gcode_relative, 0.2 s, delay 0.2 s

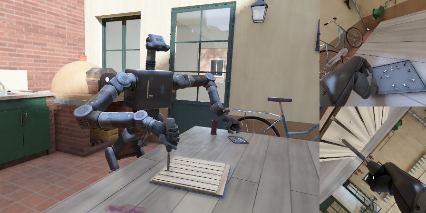R 615 -314 926, 90 -43 -10, 41 89 -21, 0, tips 36 63 102, 20 36 70, 5 34 70, -9 30 67, -21 28 66. L 340 508 789, 25 -3 -97, -36 -93 -7, 8, tips 18 -31 107, 18 -63 108, 7 -43 74, -10 -40 66, -21 -39 59. Base. Camera 1284 -923 1198, -77 62 -14, 62 78 3

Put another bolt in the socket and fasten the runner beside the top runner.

T1 G91 G1 X0.6 Y-1.7 Z-1.0
T1 M100 (index) -1.3 0.7 -0.2
T2 G91 G1 X0.0 Y0.0 Z0.0 A0.0 B0.0 C0.0 S8.1
